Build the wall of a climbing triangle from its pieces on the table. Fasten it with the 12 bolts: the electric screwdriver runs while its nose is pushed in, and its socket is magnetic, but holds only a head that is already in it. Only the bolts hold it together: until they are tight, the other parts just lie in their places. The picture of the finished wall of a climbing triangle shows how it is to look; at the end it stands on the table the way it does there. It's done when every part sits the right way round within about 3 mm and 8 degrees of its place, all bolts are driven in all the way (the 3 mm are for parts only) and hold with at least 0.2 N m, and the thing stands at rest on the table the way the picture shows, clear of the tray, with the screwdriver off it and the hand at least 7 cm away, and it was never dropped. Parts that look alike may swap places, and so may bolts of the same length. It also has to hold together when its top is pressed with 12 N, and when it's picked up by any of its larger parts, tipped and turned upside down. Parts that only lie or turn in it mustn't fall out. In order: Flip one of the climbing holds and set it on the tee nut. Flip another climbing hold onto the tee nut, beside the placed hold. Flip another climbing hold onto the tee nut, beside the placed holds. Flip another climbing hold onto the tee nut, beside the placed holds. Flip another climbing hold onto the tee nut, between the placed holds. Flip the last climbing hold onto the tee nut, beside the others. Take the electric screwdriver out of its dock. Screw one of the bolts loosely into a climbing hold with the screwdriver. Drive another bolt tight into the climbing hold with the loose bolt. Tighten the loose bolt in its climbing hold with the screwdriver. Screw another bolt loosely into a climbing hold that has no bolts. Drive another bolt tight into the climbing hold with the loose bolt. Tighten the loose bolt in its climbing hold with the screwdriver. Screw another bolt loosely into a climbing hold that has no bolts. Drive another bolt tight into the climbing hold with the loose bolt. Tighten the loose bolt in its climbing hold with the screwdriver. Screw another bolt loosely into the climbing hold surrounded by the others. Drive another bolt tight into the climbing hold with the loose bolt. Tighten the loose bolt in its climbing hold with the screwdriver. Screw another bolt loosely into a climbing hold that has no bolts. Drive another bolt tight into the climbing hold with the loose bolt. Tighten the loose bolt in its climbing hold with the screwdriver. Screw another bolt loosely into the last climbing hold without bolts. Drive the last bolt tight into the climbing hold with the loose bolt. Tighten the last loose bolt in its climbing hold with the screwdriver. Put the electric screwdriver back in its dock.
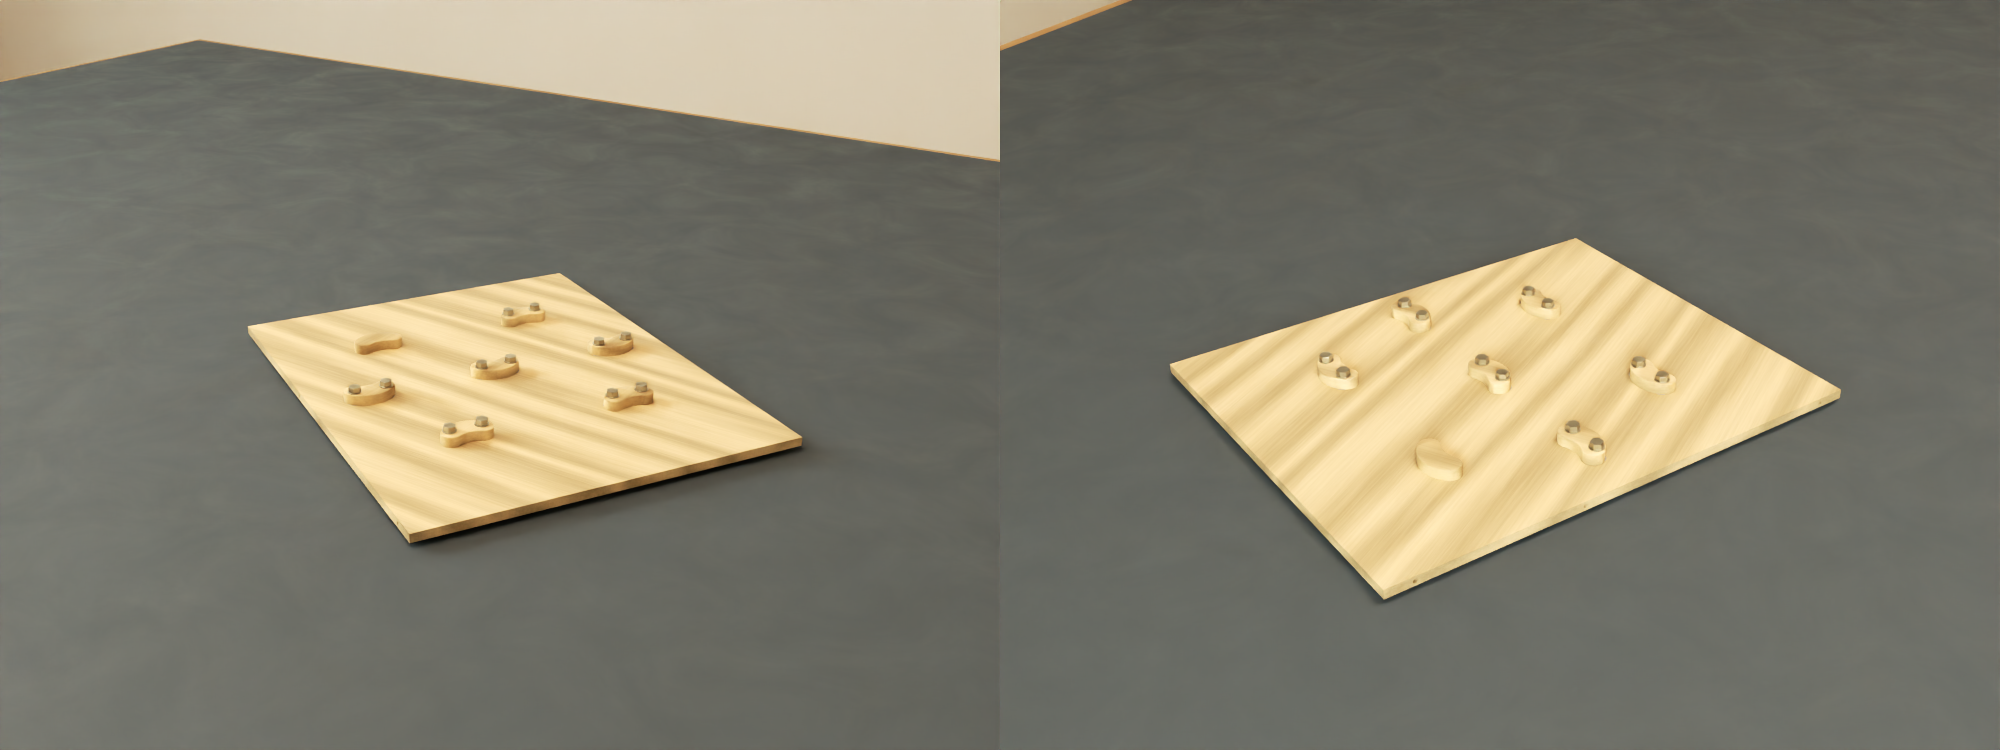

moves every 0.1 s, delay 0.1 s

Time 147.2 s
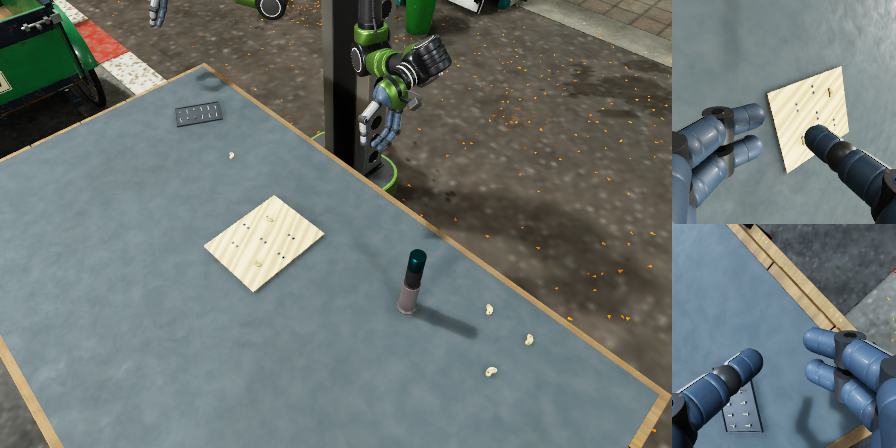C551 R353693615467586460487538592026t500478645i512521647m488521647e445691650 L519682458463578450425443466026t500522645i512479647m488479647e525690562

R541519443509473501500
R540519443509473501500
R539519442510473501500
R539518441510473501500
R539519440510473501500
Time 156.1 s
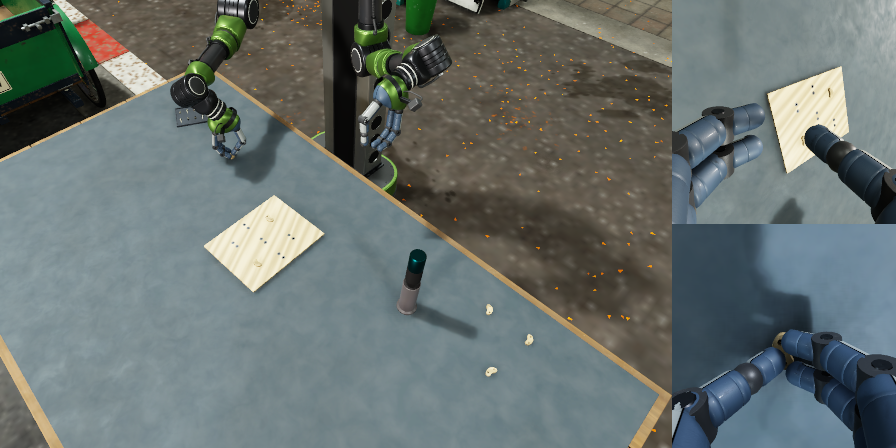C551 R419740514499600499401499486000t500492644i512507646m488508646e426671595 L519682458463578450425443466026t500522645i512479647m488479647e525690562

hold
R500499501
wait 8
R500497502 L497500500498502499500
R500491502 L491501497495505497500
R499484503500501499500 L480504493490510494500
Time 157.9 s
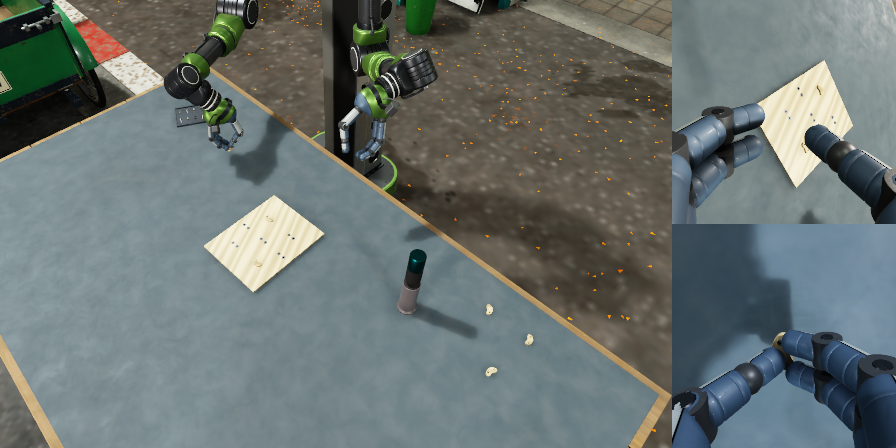C551 R418732515504600500400504491000t500492644i512507645m488508646e425671596 L507685452461571442414449495026t500522645i512479647m488479647e523690562

R487470507504513486500 L432508493468527491500
R487469507504514485500 L431506498468526493500
R486469508504514485500 L430504503469525495500
R487470508504514485500 L430502509469524496500
R486471508505514485500 L431500514469523498500
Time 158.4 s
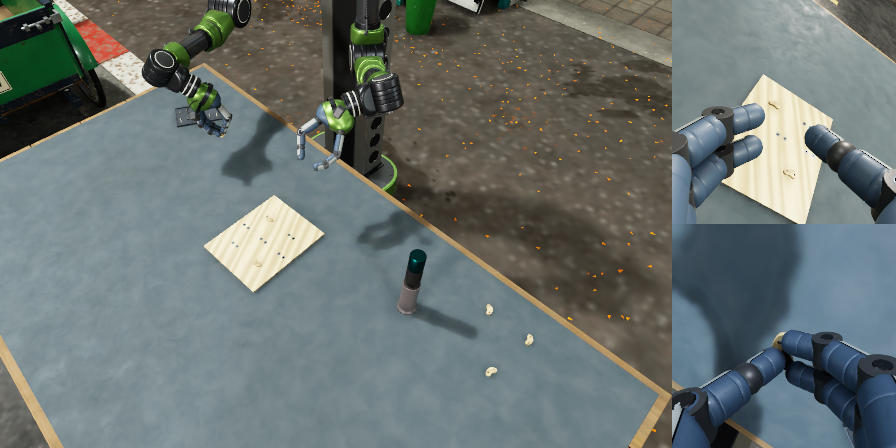C551 R414720518522597503403522509000t500492644i512507645m488508646e419670597 L480687449446551433416468543026t500522645i512479647m488479647e521690562

R486472508505515485500 L431500519469522499500
R485472508505515485500 L433499523470522501500
R484472509504515485500 L436500527470521502500
R484471509504515485500 L440499531470521504500
R484470509504515485500 L443499535471520505500
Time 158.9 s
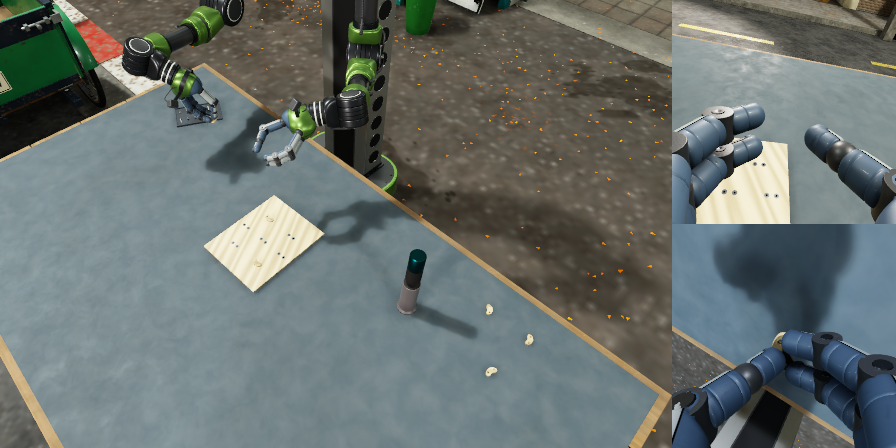C551 R408709520542591502413539529000t500492644i512507645m488508646e413670599 L453687456427524436433493574026t500522645i512479647m488479647e519690563

R484470510504514485500 L445498539471520506500
R485470510504514484500 L447498542472519508500
R485471510505515484500 L450498545472519509500
R485470510505515484500 L452498548473518510500
R485470510505515484500 L456499551473517511500
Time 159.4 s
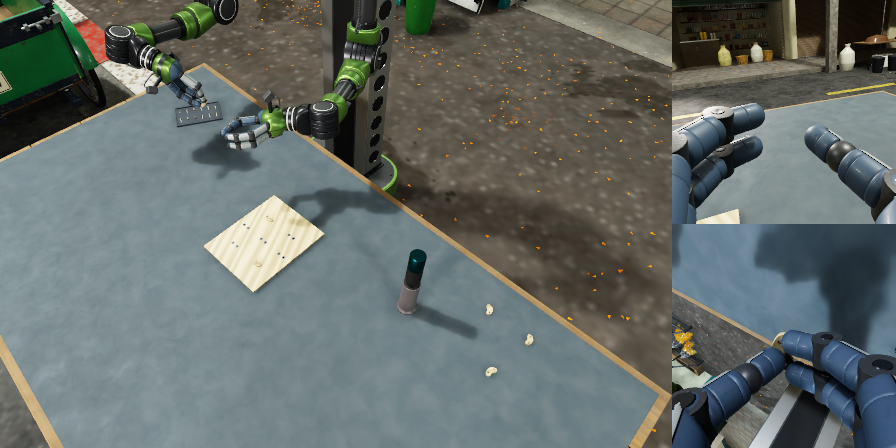C551 R403698523559580497430554547000t500492644i512507645m488508646e408671603 L431686471412495453454520586026t500522645i512479647m488479647e518691564

R486470510505516484500 L459499555473517512500
R487470510504516484500 L463500558474516513500
R487471510504515484500 L467501561474516513500
R488474508504513486500 L471502563475515514500
R491478507503511488500 L474503565476515515500
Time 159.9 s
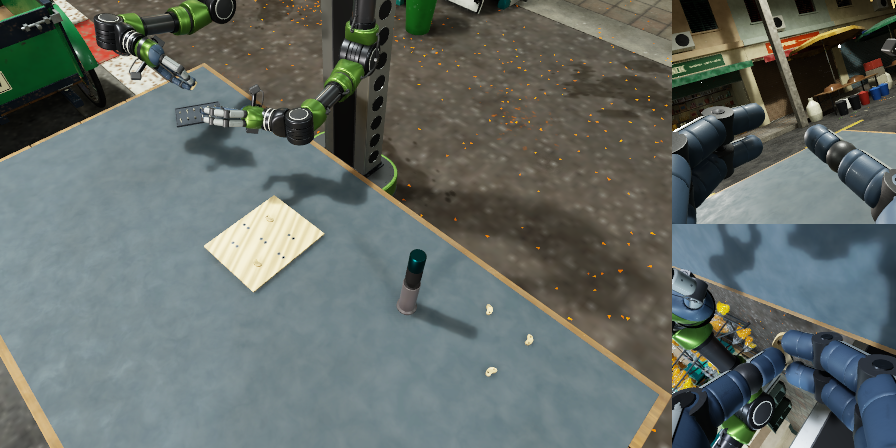C551 R397686527573567487454563563000t500492644i512507645m488508646e406673609 L415685493407469480467544584026t500522645i512479647m488479647e516690564

R494484505502508491500 L478504565477514516500
L482505562478513516500
R499495502 L487505556481511515500
L491505545485509512500
L495504533489507509500
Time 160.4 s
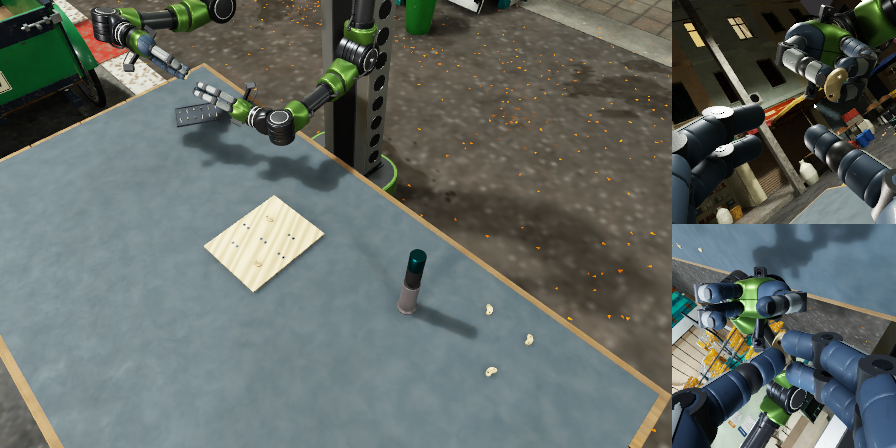C551 R395680528579558481469565569000t500492644i512507645m488508646e405674612 L407686518415448509470561573026t500522645i512479647m488479647e515690565

L498502520
hold
L500500504
hold
hold
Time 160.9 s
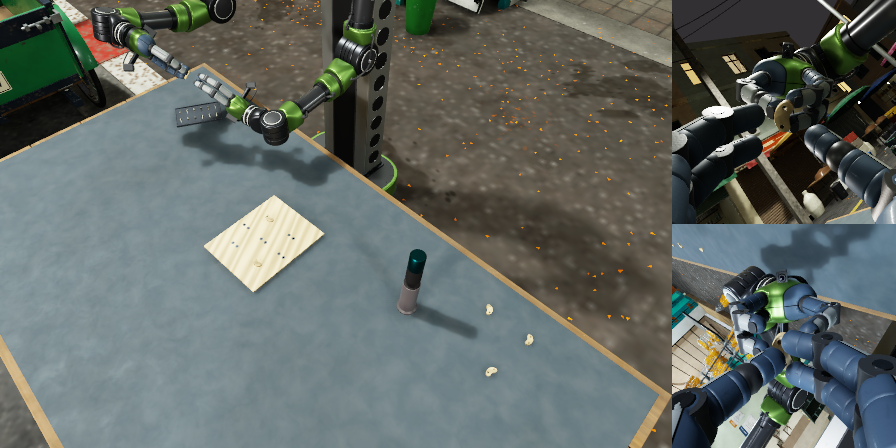C551 R395680528579558481469565569000t500492644i512507645m488508646e405674612 L406687526420443519469566569026t500522645i512479647m488479647e514690565

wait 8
L501499501
hold
hold
L500499501i500501500m500501500
L498496501499499500500t500497499i500503499m500503499
L494493502t500494499i500505499m500505499
L491490503t500493498i500506498m500506498
L489489503499499500500t500493498i500506498m500506498
L490491503t500495499i500505499m500505499
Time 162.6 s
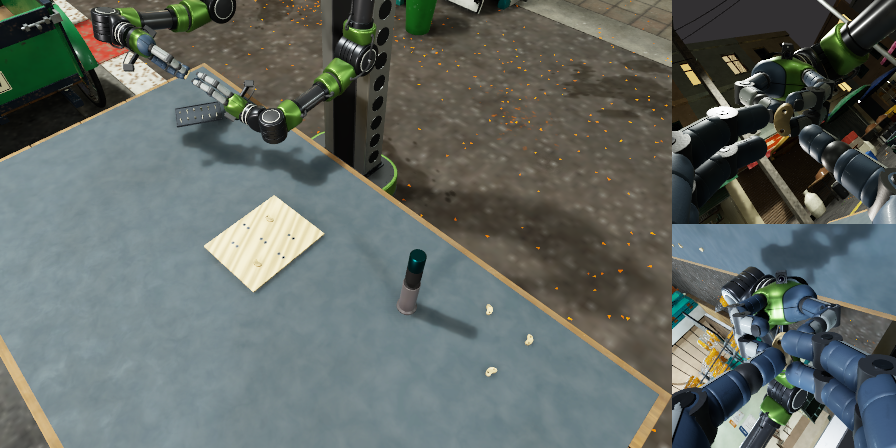C551 R395680528579558481469565569000t500492644i512507645m488508646e405674612 L404686527420443519469566568017t500517644i512483646m488483646e514690565

L493493502t500504502i500497502m500497502
L496496502
L498498501
L499499501
Lm500499500
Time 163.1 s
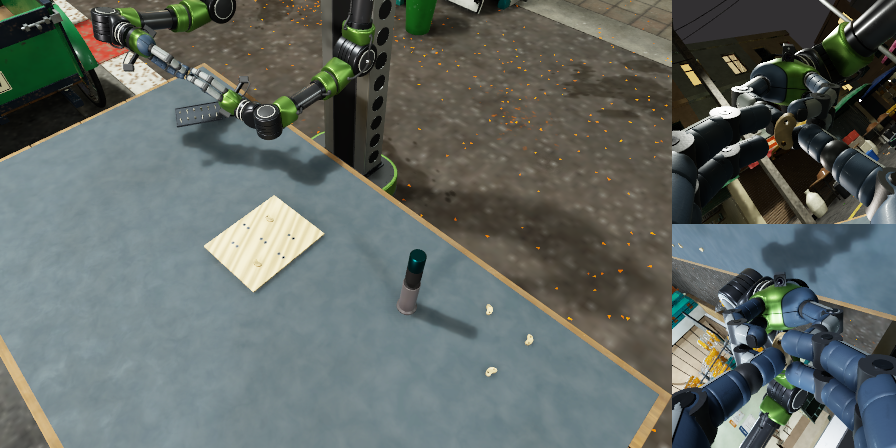C551 R395680528579558481469565569000t500492644i512507645m488508646e405674612 L401683527420443519469567568019t500519645i512483647m488483647e513690564

Li500501500m500501500
Lt500496500i500505500m500506500
hold
Lt500495500i500506500m500506500
Lt500495500i500506500m500506500
Lt500495500i500506500m500506500
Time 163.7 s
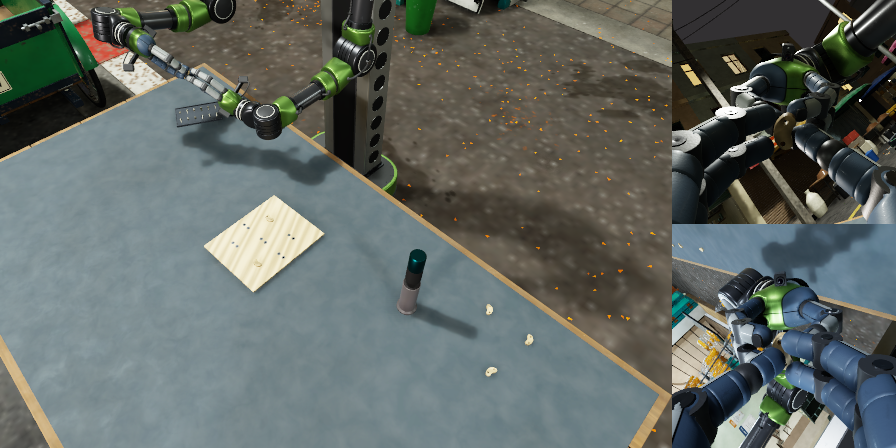C551 R395680528579558481469565569000t500492644i512507645m488508646e405674612 L401683527420443519469567568011t500515645i512487647m488487647e513690564

Lt500495500i500506500m500506500
Lt500495500i500506499m500501499
Lt500495500
Lt500499499i500502499m500504498
Lt500497498i500503498m500506498
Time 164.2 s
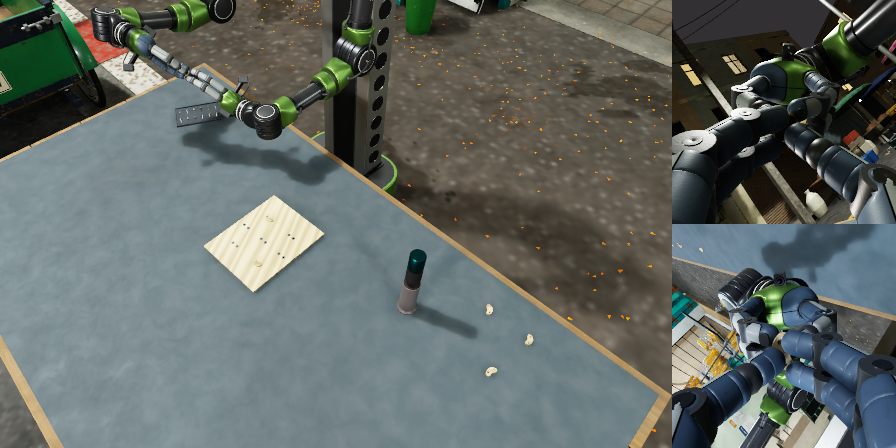C551 R394680528579558481469565569000t500492644i512507645m488508646e405674612 L401684527420443519469567568000t500509646i512495647m488492647e513690564

Lt500496497i500505498m500507498
Lt500495498i500505498m500507498
Lt500495498i500505498
Lt500494497m500507497
hold
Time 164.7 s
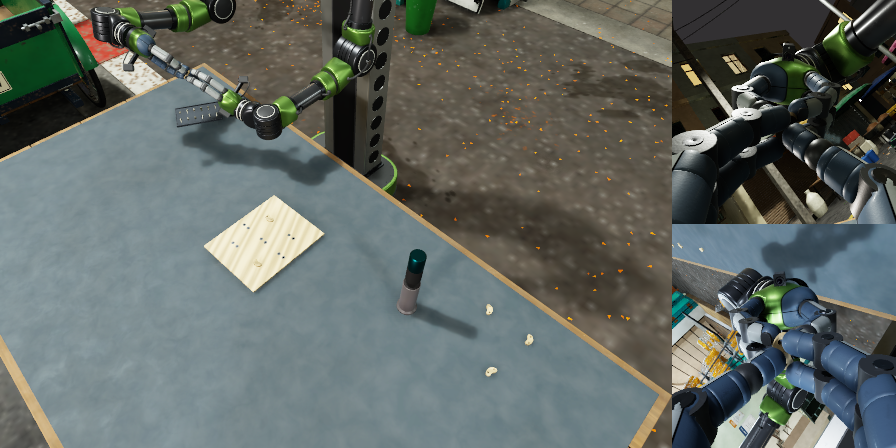C551 R394680528579558481469565569000t500492644i512508646m488508646e405674612 L401683527420443519468567568000t500508644i512495646m488493647e513690564

hold
Rt500505498
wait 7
Rt500503499i500498499m500498499
Rt500496500i500504500m500504500
Rt500489502i500510501m500510501
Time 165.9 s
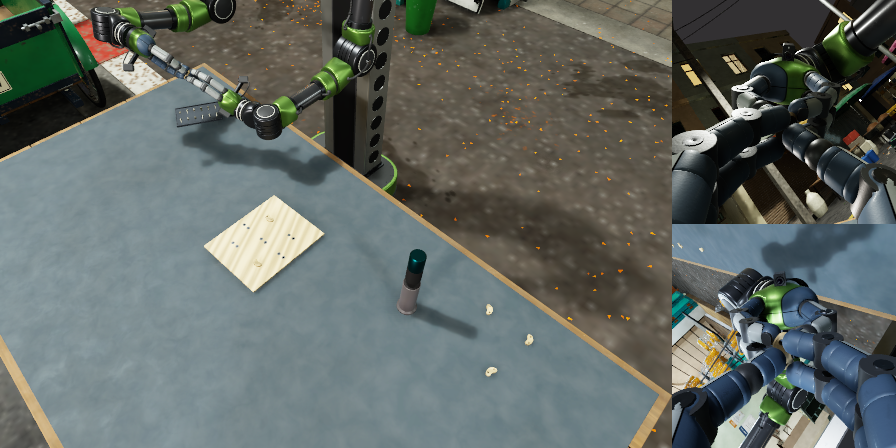C551 R394680528579558481469565569000t500493644i512508646m488508646e405674612 L401684527420443519468567568000t500508644i512495646m488493647e513690564

Rt500487502i500511501m500511501
Rt500489502i500508501
Rt500495500m500504500
hold
Rt500499500i500501500m500501500
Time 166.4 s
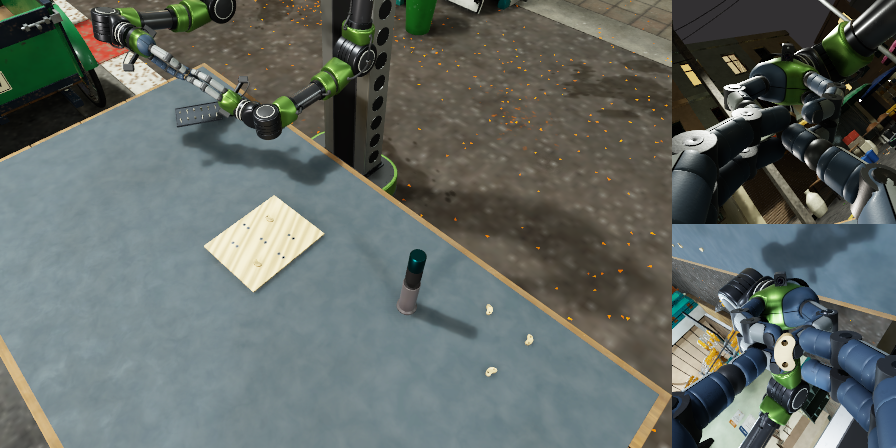C551 R395680528579558481469565569022t500480645i512519647m488519647e405674612 L401683527420443519469567568000t500507644i512495646m488494646e513690564

R496496502t500498500i500502500m500502500 L503500500
R490491503 L505502498500499499500
R486490508500502501500t500499500 L509505494502498496500
R486492514501504502500 L512507490505496491500
R487496522501507504500 L514508486509495487500
R486498529501509506500 L515507483512493483500
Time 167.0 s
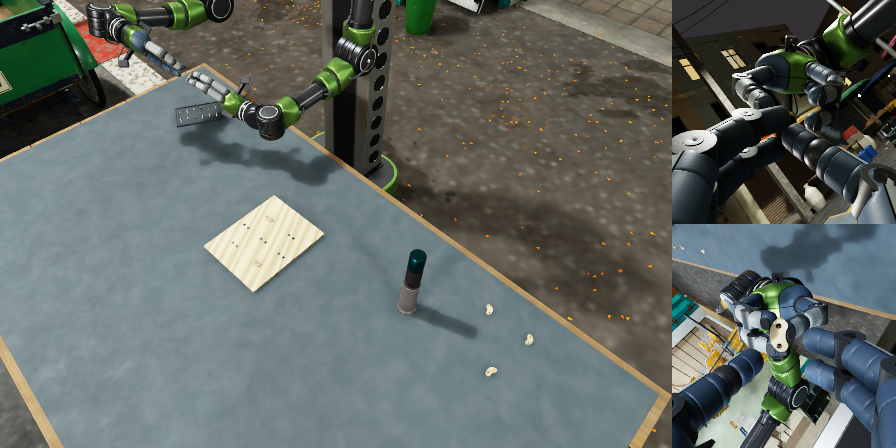C551 R391678530579559480469565570026t500478646i512521647m488521647e403673613 L403685526418446516470567568000t500507644i512495646m488494646e514690565

R486499531501510506500 L514506481513491481500
R487500529501509506500 L513506479514490480500
R491500521500507504500 L512506479515489480500
L511506478515488481500
L511506479515488482500
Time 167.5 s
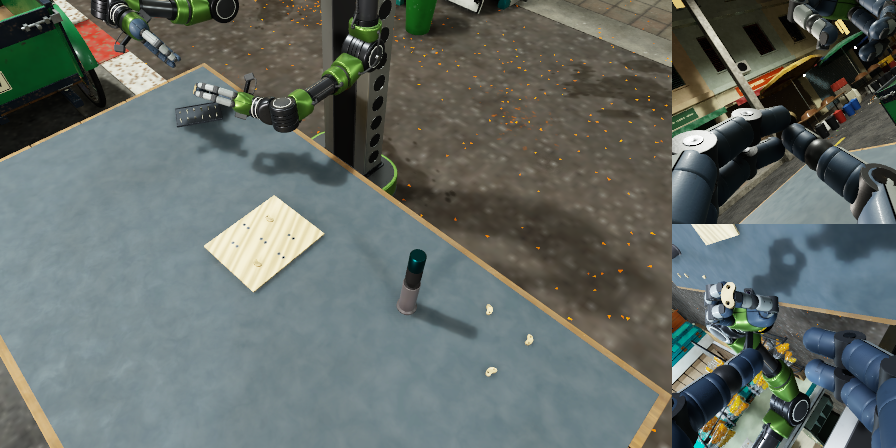C551 R386678540571564472473562574026t500478646i512521647m488521647e406678621 L407688518406467499478561576000t500507644i512495646m488494646e520691571

L511505479515487483500
L511505479516487483500
L511505479516486484500
L510505479516486484500
L510505479516485485500
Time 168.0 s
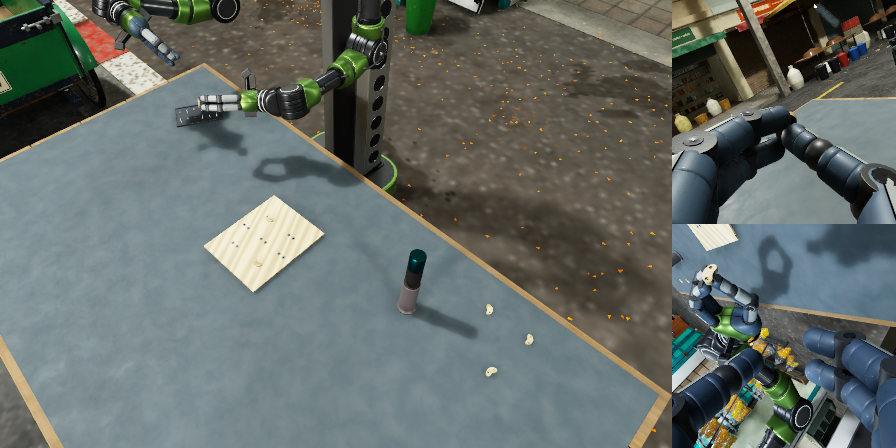C551 R385678541570565470474562574026t500478646i512521647m488521647e407679622 L411692508403492479478550584000t500507644i512495646m488494646e522691574

L509505479517485486500
L510505478517484486500
L510505478517483487500
L510505477517483487500
L510506477518482488500
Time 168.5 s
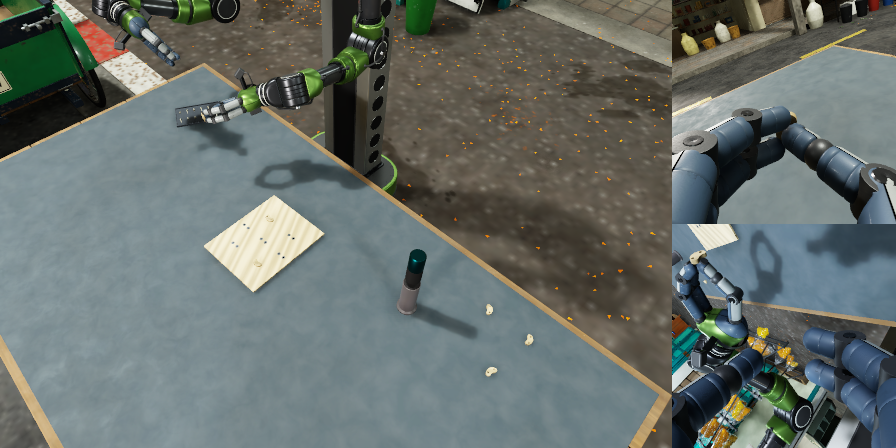C551 R385678541570565470474562574026t500478646i512521647m488521647e407679622 L414695499410518461469536588000t500507644i512495646m488494646e522691574

L510506477518481489500
L510506477518480490500
L509506478518480490500
L509506478519479491500
L509506478519478492500
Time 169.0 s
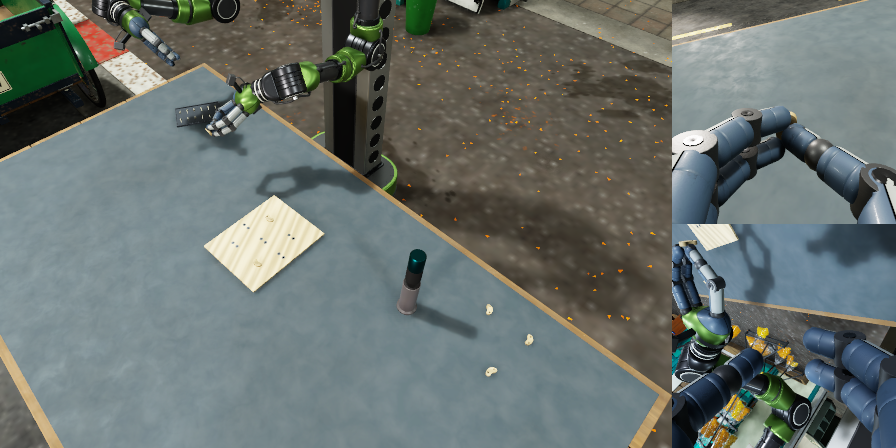C551 R385678541570565470474562574026t500478646i512521647m488521647e407679622 L418698489426542447451521585000t500507644i512495646m488494646e520691571

L510505478519478493500
L510505477519477494500
L511505477519477494500
L511505477519476495500
L510505477519475496500
